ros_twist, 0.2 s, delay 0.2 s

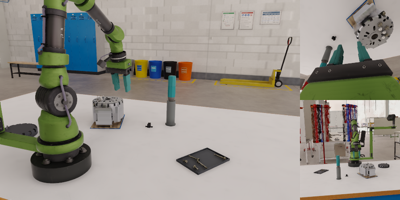R 361 -29 177, 22 -2 -98, 16 99 2, 44. Camera -504 -452 383, 91 31 -26, 33 -94 1

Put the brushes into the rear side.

twist: {linear: {x: 0.060, y: -0.151, z: -0.089}, angular: {x: 0.07, y: 0.28, z: -0.65}}
gripper: {position: 0.044}
